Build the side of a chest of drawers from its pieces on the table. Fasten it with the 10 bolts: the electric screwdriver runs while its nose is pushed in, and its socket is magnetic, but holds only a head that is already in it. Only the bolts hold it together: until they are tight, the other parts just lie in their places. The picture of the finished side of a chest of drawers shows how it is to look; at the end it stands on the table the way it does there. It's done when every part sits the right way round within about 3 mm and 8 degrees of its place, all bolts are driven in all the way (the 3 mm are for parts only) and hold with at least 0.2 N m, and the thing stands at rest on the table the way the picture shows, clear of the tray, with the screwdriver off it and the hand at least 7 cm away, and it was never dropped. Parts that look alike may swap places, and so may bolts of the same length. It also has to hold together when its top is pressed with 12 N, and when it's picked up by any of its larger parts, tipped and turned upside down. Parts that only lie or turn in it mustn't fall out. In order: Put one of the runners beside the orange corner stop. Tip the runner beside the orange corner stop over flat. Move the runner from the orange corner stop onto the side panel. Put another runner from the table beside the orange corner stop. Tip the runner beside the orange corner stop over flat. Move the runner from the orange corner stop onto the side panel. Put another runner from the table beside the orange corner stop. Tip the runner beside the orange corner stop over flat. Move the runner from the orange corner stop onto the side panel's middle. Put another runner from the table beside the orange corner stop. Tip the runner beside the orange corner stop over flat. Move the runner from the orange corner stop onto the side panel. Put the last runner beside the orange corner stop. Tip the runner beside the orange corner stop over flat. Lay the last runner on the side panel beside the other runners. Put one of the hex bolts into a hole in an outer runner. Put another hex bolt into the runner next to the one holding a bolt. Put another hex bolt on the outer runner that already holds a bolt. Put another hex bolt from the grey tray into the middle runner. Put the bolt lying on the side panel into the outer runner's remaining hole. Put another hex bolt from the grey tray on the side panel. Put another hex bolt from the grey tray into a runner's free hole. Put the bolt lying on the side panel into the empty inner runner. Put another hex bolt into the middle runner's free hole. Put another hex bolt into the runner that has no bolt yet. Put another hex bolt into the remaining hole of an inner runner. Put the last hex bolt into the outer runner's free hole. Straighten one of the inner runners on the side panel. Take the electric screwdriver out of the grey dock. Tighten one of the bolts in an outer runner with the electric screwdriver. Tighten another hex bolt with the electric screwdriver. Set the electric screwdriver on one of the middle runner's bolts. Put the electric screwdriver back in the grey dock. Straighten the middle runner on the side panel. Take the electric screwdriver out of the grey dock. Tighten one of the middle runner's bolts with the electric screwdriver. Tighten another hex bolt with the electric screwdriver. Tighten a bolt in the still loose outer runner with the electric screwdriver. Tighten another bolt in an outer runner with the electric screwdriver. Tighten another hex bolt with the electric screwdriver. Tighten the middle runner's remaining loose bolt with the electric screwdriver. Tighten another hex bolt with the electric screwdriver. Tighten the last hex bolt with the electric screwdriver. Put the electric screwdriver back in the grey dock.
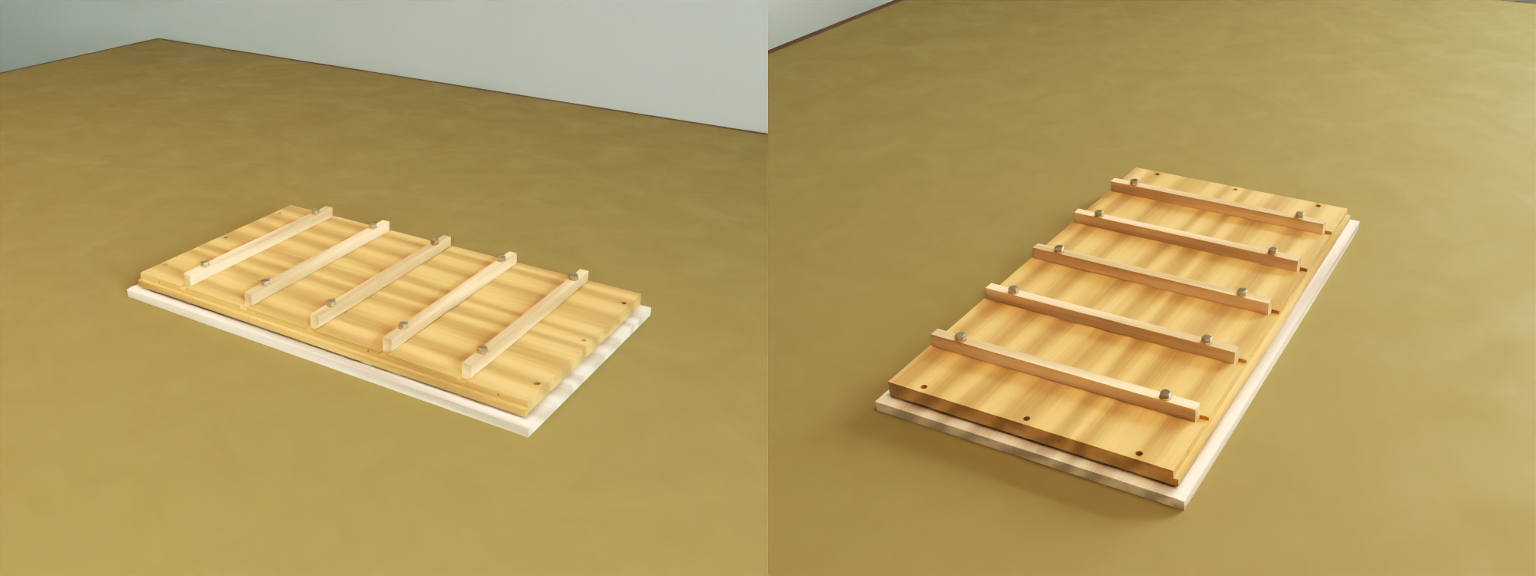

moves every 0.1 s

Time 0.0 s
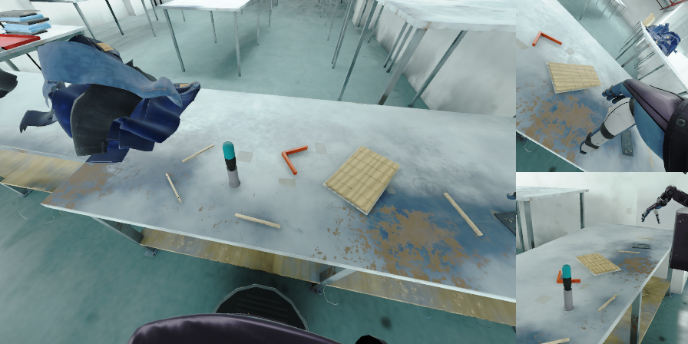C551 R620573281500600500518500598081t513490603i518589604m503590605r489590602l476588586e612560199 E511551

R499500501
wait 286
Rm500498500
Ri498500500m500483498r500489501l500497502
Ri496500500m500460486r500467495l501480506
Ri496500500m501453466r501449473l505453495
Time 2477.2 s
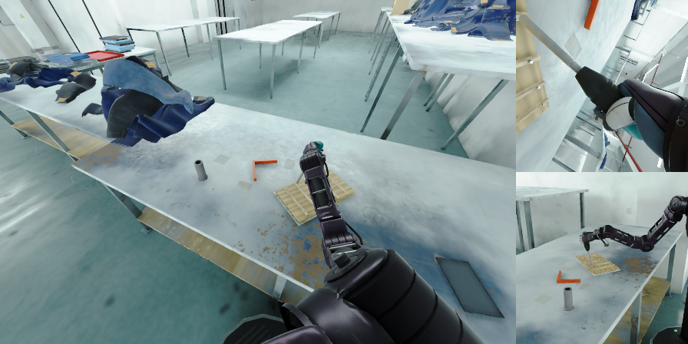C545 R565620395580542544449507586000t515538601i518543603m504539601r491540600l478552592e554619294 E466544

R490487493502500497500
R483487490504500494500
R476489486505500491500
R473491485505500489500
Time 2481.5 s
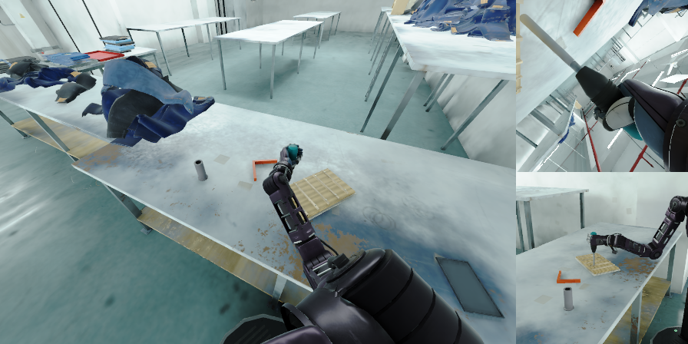C545 R541609382588501548452508587000t515538601i517544604m504539601r491540600l478552592e542627284 E466544

hold
hold
hold
Rt505520489
hold
hold
Rt505520490i499479488
Rt505519490
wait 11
Rt504519491
hold
hold
Rt505520490
hold
hold
hold
hold
hold
hold
hold
Rl499499500
hold
Rl500499500
Rl501498500
hold
R499500498500499501500
R498503497t504520490
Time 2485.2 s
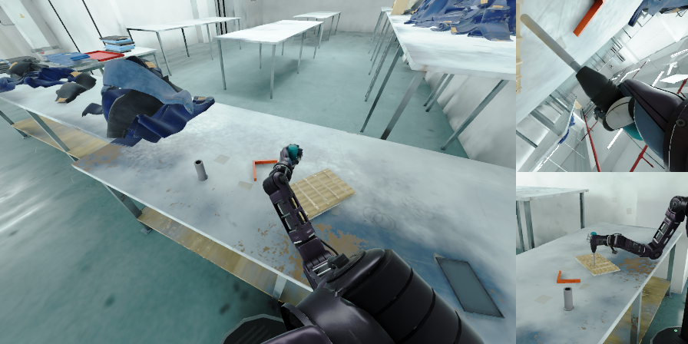C545 R541610382588501548452508587000t515538601i518544604m504539601r491540600l478551592e542627284 E466544

R498504497500500501500
R499504498500500501500
R499503499
hold
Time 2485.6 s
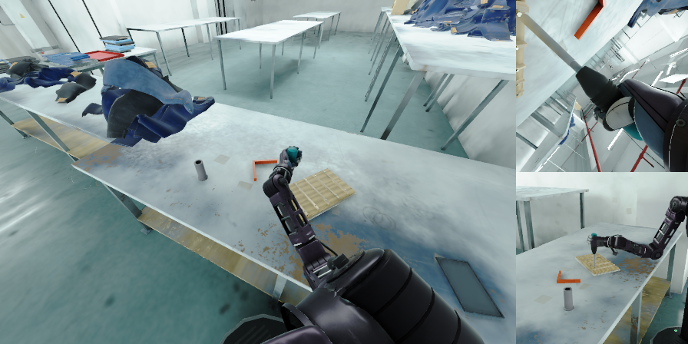C545 R540611381587502549451507587000t515538601i518544604m504539601r491540600l478551592e542627283 E466544

hold
hold
Rl500499500
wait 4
Rt504519490l500498499
hold
Rl500499500
Rt504519491i498479487
R500500499
R500502499
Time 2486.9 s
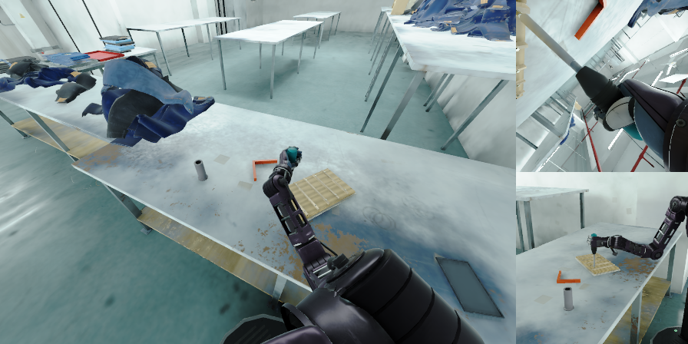C545 R540612381587502549451507587000t514538601i518543603m504539601r491540600l477551592e542627283 E466544

R500503498i498480488
R499503498t505520490
R499503499
R500504499
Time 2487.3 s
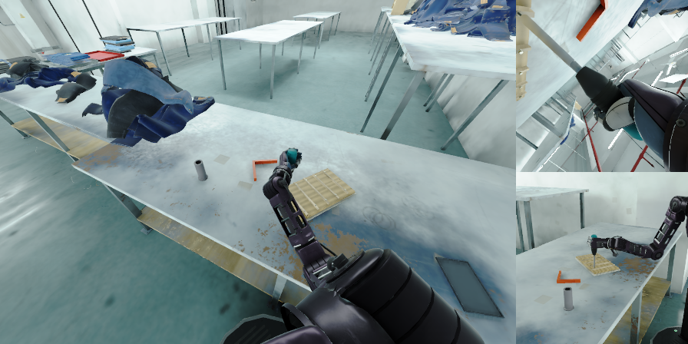C545 R540614381587502549451507587000t514538601i518543603m504539601r491540600l477551592e542628283 E466544

R500504499
hold
hold
hold
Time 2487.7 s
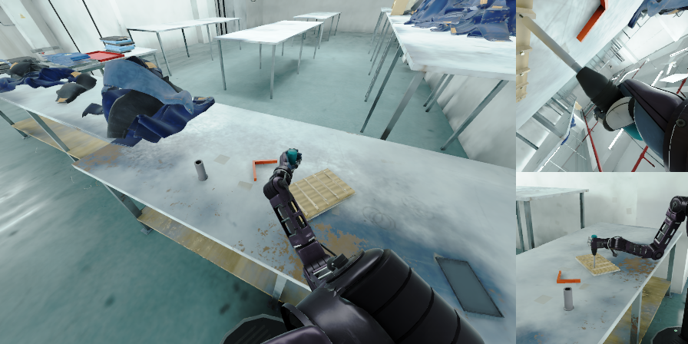C545 R541614381587502549451507587000t514538601i518543603m504539601r491540600l477551592e542628283 E466544

R500503499
Rl501498499
hold
Rl501499500
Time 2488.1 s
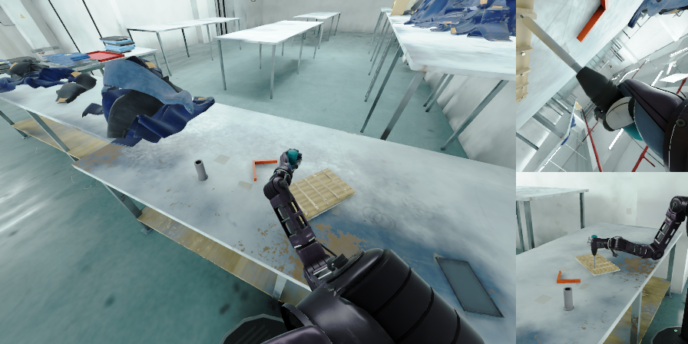C545 R541614381587503549451507587000t514538601i518543603m504539601r491540600l477550591e542628282 E466544

Rl501501500
hold
hold
R499503499
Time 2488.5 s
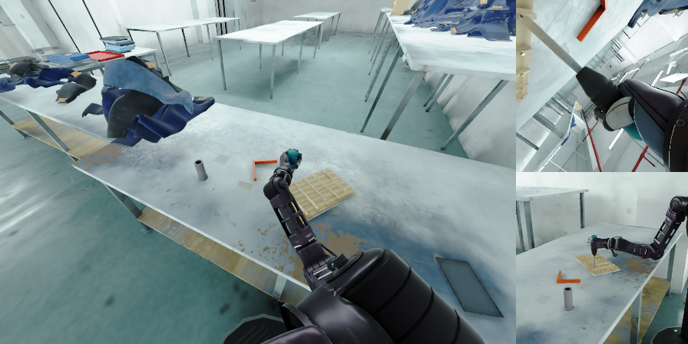C545 R541614381587503549451507587000t514538601i518543603m504539601r491540600l478552591e542628282 E466544

Rl500501500
hold
hold
hold
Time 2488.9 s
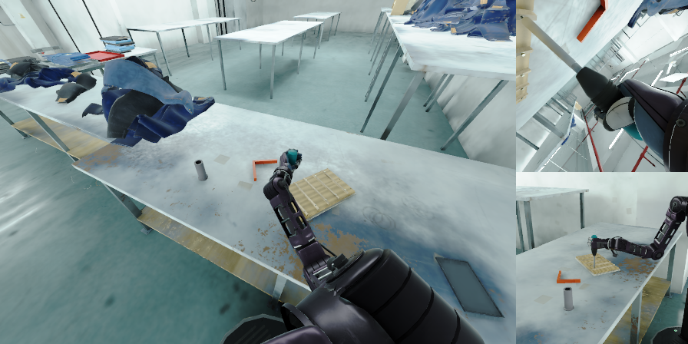C545 R541615381587503549451506587000t514538601i518543603m504539601r491540600l477553591e542628282 E466544

R499503500
Ri498480489
hold
hold
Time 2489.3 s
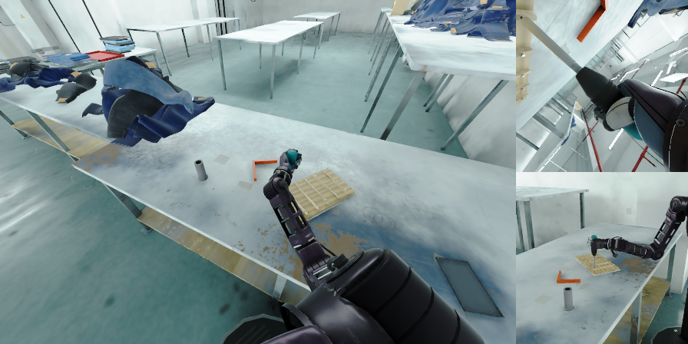C545 R541615381587503549451507587000t514538601i518544603m504539601r491540600l477553591e542628282 E466544

hold
hold
hold
R500503499
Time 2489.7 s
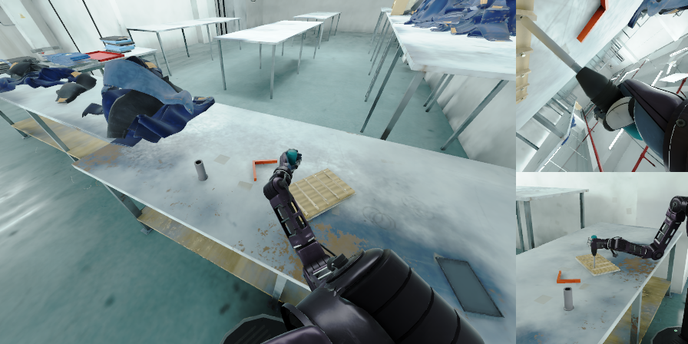C545 R541615381587503549451507587000t514538601i518544603m504539601r491540600l477553591e542628282 E466544

Ri498480488
hold
R499502499
hold
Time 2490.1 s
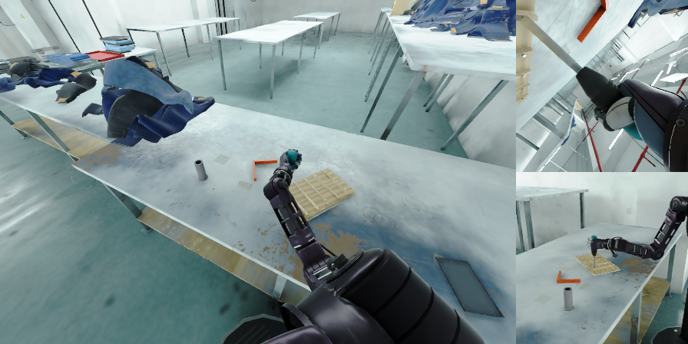C545 R541615381587503549451507587000t514538601i518544603m504539601r491540600l477553591e542628282 E466544

hold
R499503499t506520490
Rl499500500
R499502499
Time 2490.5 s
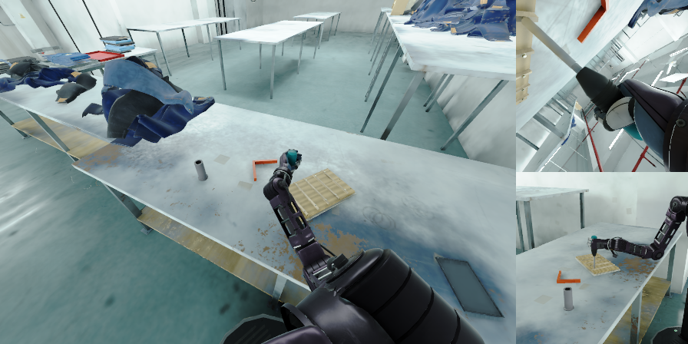C545 R541615381587503549451507587000t514538601i518544603m504539601r491540600l477553591e542628282 E466544

hold
R500502499l501499500
hold
hold
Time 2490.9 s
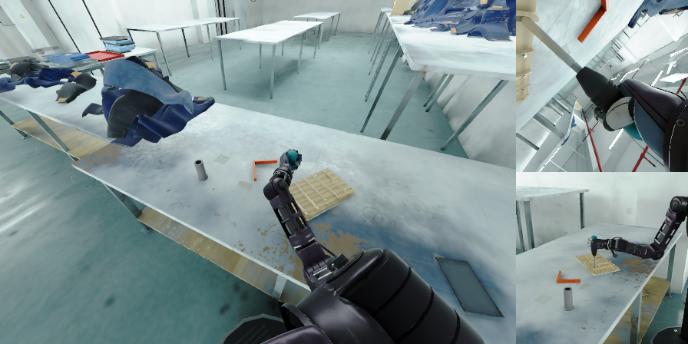C545 R541615381587503549451507587000t514538601i518544603m504539601r491540600l477553591e542628282 E466544

R499502499
hold
R499503499
hold
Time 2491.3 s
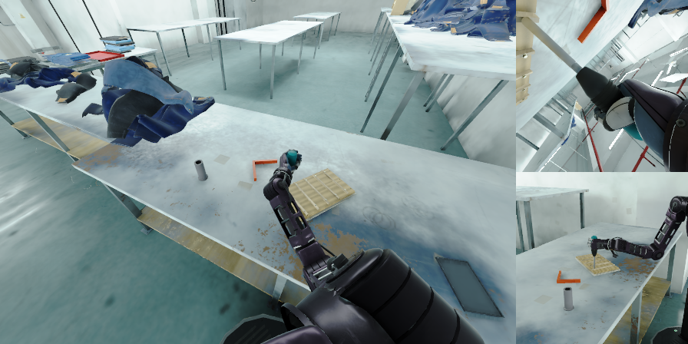C545 R541615381587503549451507587000t514538601i518544603m504539601r491540600l477552591e542628282 E466544

hold
hold
hold
hold
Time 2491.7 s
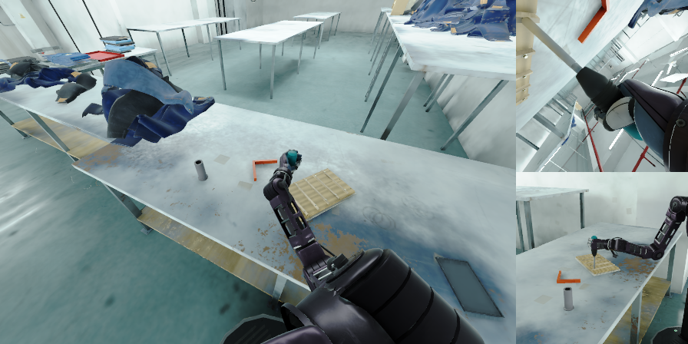C545 R541616381587503549451507587000t514538601i518544603m504539601r491540600l477552591e542628282 E466544

hold
hold
hold
hold
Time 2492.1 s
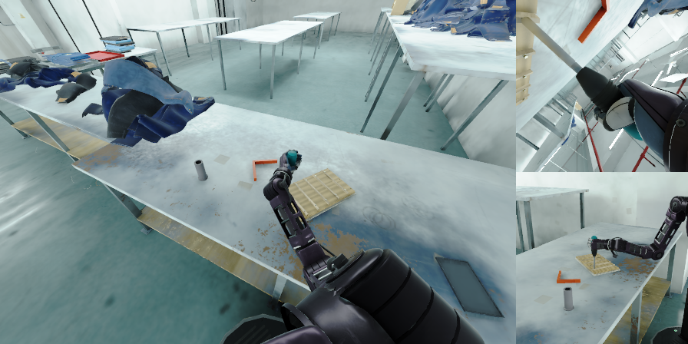C545 R541616381587503549451507587000t514538601i518544603m504539601r491540600l477552591e542628282 E466544

hold
hold
hold
hold
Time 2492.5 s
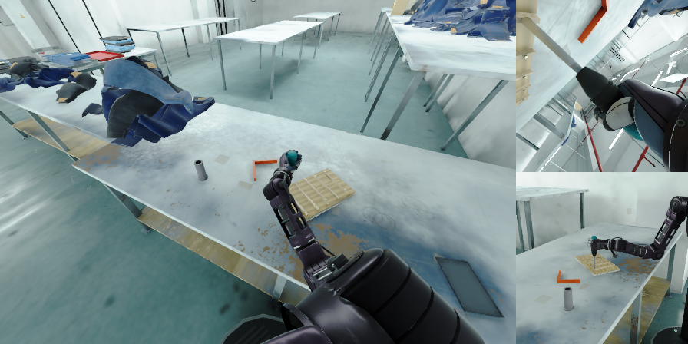C545 R541616381587503549451507587000t514538601i518544603m504539601r491540600l477552591e542628282 E466544

Re463507487
hold
R498501498
R501498500499500500500e507499503
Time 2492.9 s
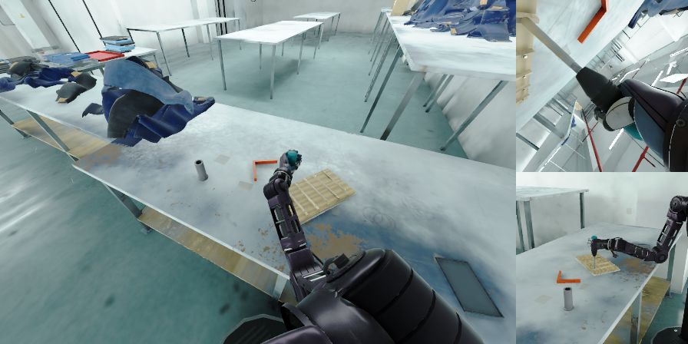C545 R541616381587503549451507587000t514538601i518544603m504539601r491540600l477552591e533630279 E466544

R505500503498500503500
R507501504497500506500
R508502505496500508500
R509503505495500508500
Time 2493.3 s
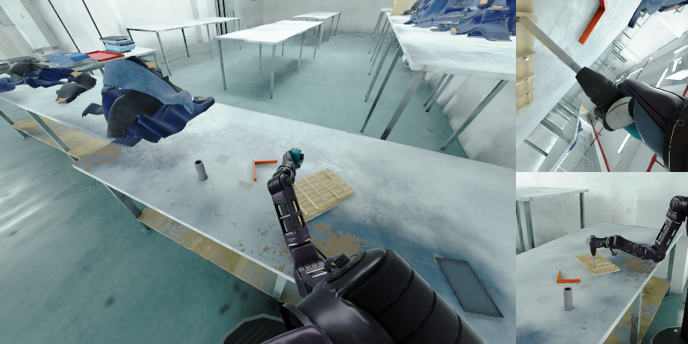C545 R544617383587513548451507587000t514538601i518544603m504539601r491540600l477553591e535629281 E466544

R510504505495500508500
R510504505495500509500
R510505505495500509500
R510505505495500509500
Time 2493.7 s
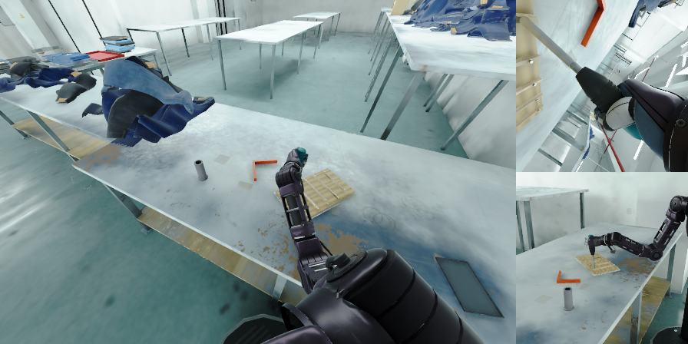C545 R548619386584528547450507586000t514538601i518544603m504539601r491540600l477553591e538627285 E466544

R509505504495500509500
R509505503495500508500
R508504503495500507500
R506503503496500507500
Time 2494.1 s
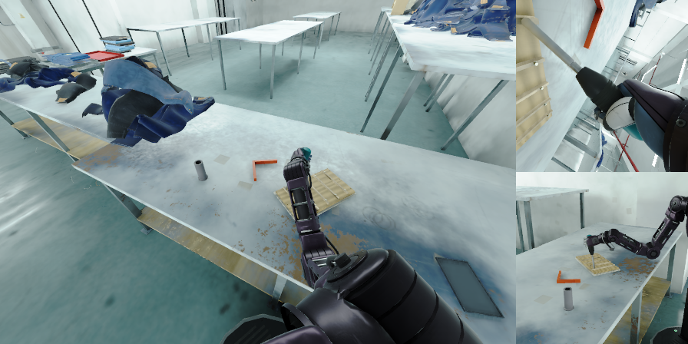C545 R552622387580541544449507586000t515538601i518544603m504539601r491540600l477552591e540626288 E466544

R503499502
R500496500
R499495499
hold
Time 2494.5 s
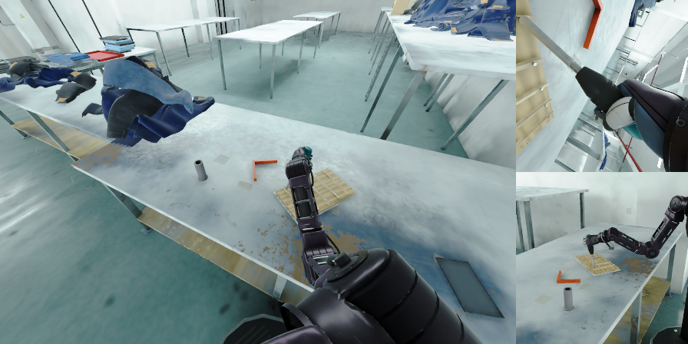C545 R552621388579543544449507586000t515538601i518544603m504539601r491540600l477552591e541625289 E466544

R499497499
hold
Rt505520490
Ri498479488
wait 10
R500494499
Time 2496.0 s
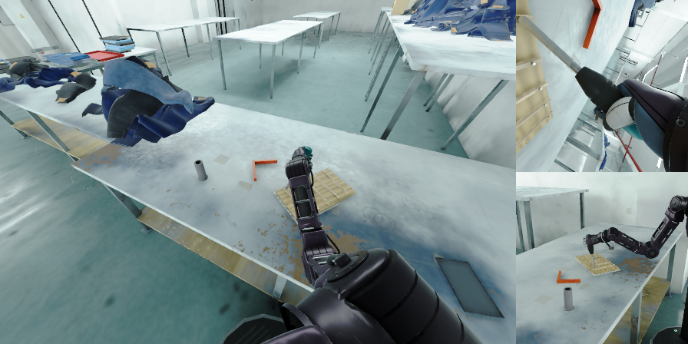C545 R552621388579542544449507586000t515538601i518544603m504539601r491540600l477553591e541625289 E466544

R501488498
R509486493502500497500
R518488487503500494500
R525490481504500491500
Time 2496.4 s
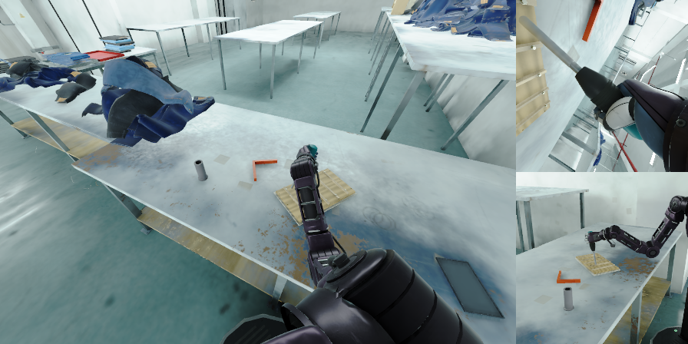C545 R558616385582536545449507586000t515538601i518544603m504539601r491540600l477553591e544625287 E466544

R527491478505500489500
R528492475506500488500
R528491475506500489500
R528492476506500489500
